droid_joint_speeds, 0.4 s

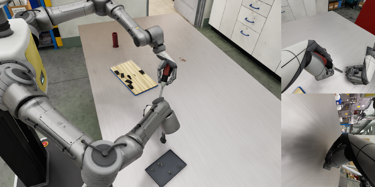R joints 49 65 -59 99 132 -50 -135, 614 -203 11, 53 53 -67, -70 71 0, 0, tips 19 45 122, 20 57 123, 7 48 69, -11 46 62. L joints 94 32 -91 87 97 -38 66, 679 -123 148, -41 -43 -81, -90 35 26, 20, tips 15 -30 134, 25 -66 135, 7 -66 135, -11 -47 60. Torso joints 620. Base. Camera 327 -848 794, 22 70 -67, 95 -30 0

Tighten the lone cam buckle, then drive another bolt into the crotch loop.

[0.00, 0.00, 0.00, 0.00, 0.00, 0.00, 0.00, 1.00, 0.000, 0.000, 0.000, 0.000, 0.000, 0.000, 0.000, 0.000, 0.000, 0.000, 0.000, 0.000, -0.01, -0.03, -0.06, 0.02, -0.07, 0.06, 0.08, 0.95, 0.000, 0.000, 0.000, 0.000, 0.000, 0.000, 0.000, 0.000, 0.000, 0.000, 0.000, 0.000, 0.000, 0.000, 0.000, 0.000]
